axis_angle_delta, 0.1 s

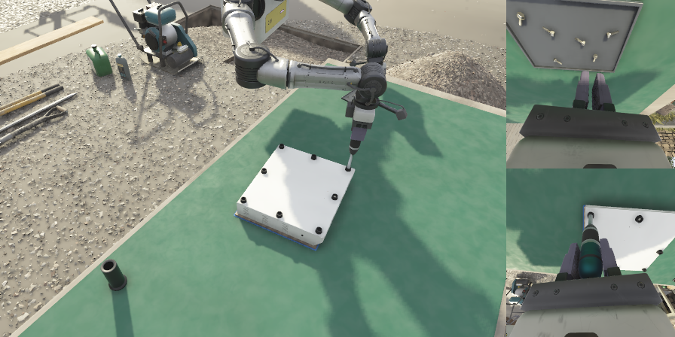R 575 -477 219, 0 0 -100, 23 -97 0, 31. L 529 85 49, 19 -9 -98, 45 89 0, 10. Base. Camera 667 -1350 878, -32 63 -70, 89 45 -1

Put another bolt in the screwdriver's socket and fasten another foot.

right position: -0.1 0.0 -0.5; rotation: 0.35 0.93 -0.12 0.1; gripper: 0.0
left position: -0.1 0.1 0.0
base: 0.0 0.0 0.0
